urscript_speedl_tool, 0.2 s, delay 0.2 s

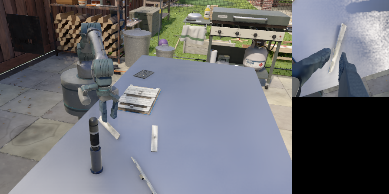R -162 601 946, 0 100 0, -82 0 -58, 28. Base. Camera 668, 2 45 89, 100 -4 0

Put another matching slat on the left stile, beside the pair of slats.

speedl(in_tool([-0.011, -0.005, 0.067, 0.00, 0.00, 0.00]), a=5)
rq_move(175)
set_base([0.000, 0.000, 0.00])
